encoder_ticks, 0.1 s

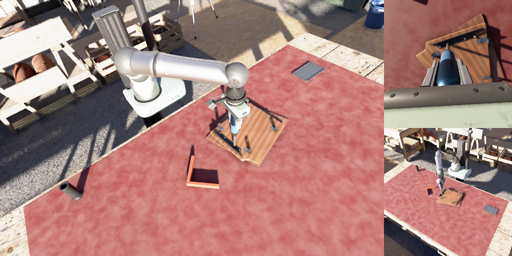R joints 23 51 67 75 -46 82 141, 623 130 176, 0 0 -100, -98 18 0, 32. Torso joints 403. Base. Camera 1001 -228 808, -57 27 -77, 57 81 -15
2308,2626,2807,2906,1524,2981,3654,32,403,0,0,2048

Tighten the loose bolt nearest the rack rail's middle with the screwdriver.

2308,2629,2806,2907,1525,2980,3653,1,403,0,0,2048
